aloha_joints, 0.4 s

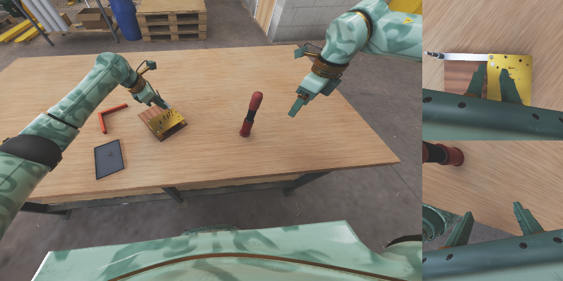R joints 119 62 -108 108 -115 103 -25, 487 -322 183, 1 0 -100, 61 -79 0, 70. L joints 70 29 -51 74 97 -94 -2, 644 160 90, 22 -38 -90, -89 -46 -2, 26. Torso joints 249. Base. Camera 174 -6 510, 54 -5 -84, -9 -100 0
[1.222, 0.503, -0.888, 1.300, 1.693, -1.641, -0.042, 0.24, 2.076, 1.075, -1.877, 1.878, -2.011, 1.797, -0.435, 0.64, 0.249, 0.000, 0.000, 0.000]

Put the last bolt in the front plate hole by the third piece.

[1.225, 0.505, -0.888, 1.304, 1.700, -1.647, -0.038, 0.24, 2.076, 1.075, -1.877, 1.879, -2.011, 1.797, -0.435, 0.64, 0.249, 0.000, 0.000, 0.000]
